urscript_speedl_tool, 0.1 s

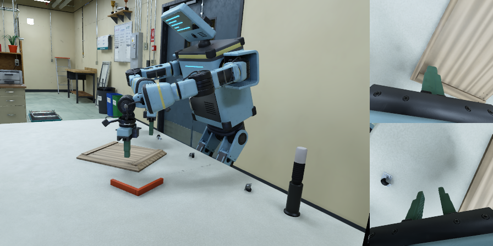R -159 353 1404, 0 100 -3, 7 -3 -100, 32. L -215 364 1053, 1 100 4, 10 -4 99, 0. Base. Camera 419, 1 20 98, 100 -6 0

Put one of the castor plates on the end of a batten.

speedl(in_tool([0.080, -0.198, 0.024, 0.06, 0.01, -0.41]), a=5) # right
rq_move(181) # right
speedl(in_tool([0.000, 0.000, 0.000, 0.00, 0.00, 0.00]), a=5) # left
rq_move(255) # left
set_base([0.000, 0.000, 0.00])
